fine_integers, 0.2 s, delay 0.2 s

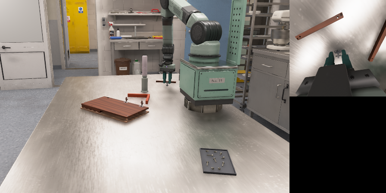R 79 -462 30, 0 0 -100, -84 55 0, 27. Camera 513 1210 443, -16 -94 -29, -99 16 0
7880,-46212,3050,14933,-27630,37,2695

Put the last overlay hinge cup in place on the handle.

7816,-46193,2914,14938,-27629,28,2095
